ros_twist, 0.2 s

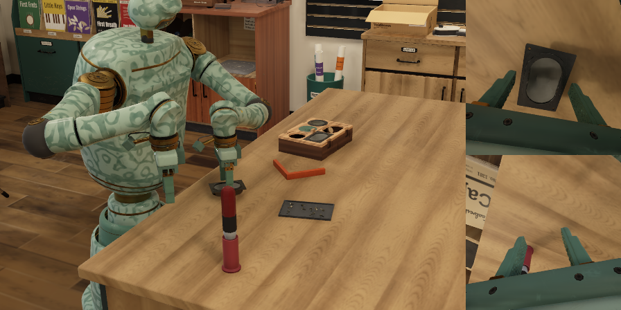R 438 -403 179, 1 1 -100, -64 77 0, 54. L 397 -48 52, 0 0 -100, -65 76 0, 81. Base. Camera 1280 -1577 855, -45 81 -38, 88 48 -3

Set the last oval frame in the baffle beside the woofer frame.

right_twist: {linear: {x: 0.000, y: 0.000, z: 0.000}, angular: {x: 0.00, y: 0.00, z: 0.00}}
right_gripper: {position: 0.054}
left_twist: {linear: {x: 0.001, y: -0.002, z: -0.016}, angular: {x: 0.01, y: 0.02, z: 0.01}}
left_gripper: {position: 0.081}
cmd_vel: {linear: {x: 0.000, y: 0.000}, angular: {z: 0.00}}
